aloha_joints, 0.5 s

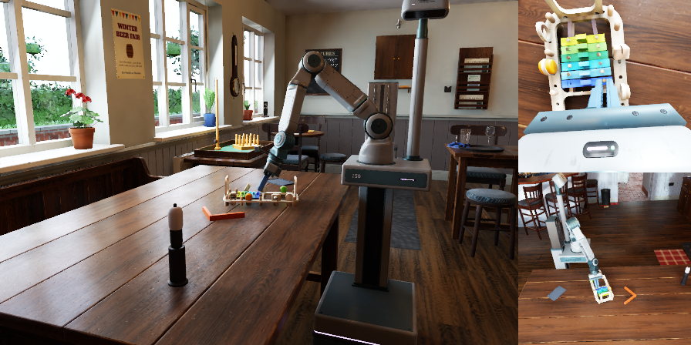R joints 82 44 23 124 55 -22 126, 278 -452 55, 13 -42 -90, -95 -30 0, 6. Torso joints 530. Base. Camera 1813 111 444, -92 -34 -19, -35 94 0
[1.437, 0.759, 0.410, 2.169, 0.965, -0.379, 2.206, 0.06, 0.530, 0.000, 0.000, 0.000]

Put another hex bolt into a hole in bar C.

[1.443, 0.776, 0.418, 2.168, 0.946, -0.394, 2.220, 0.03, 0.530, 0.000, 0.000, 0.000]
